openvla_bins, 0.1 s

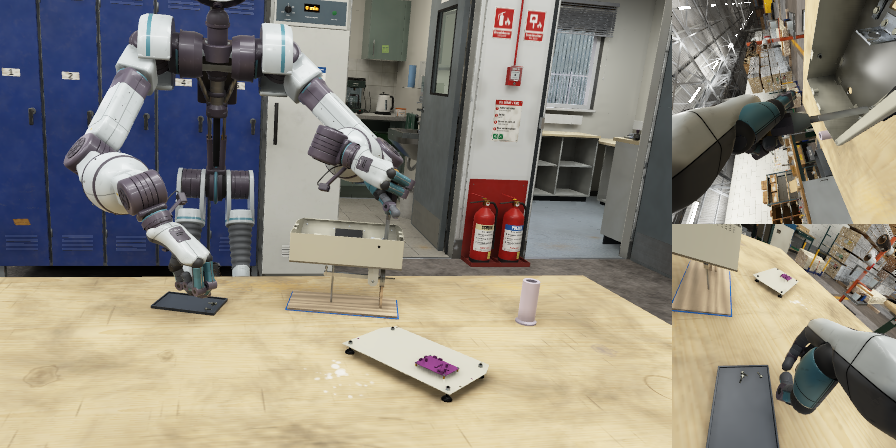R -308 158 1309, 1 95 32, 78 19 -59, 0, tips 24 46 133, 27 70 135, 9 54 93. L 191 -70 1443, 87 41 28, -25 -13 96, 0, tips 85 -118 98, 31 -44 87, 7 -48 78. Base. Camera 532, 6 -97 -24

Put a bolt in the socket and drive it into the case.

128 128 128 128 128 128 0 128 128 128 128 128 128 128 128 128 128 128 128 128 128 128 0 128 128 128 128 128 128 128 128 128 128 128 128
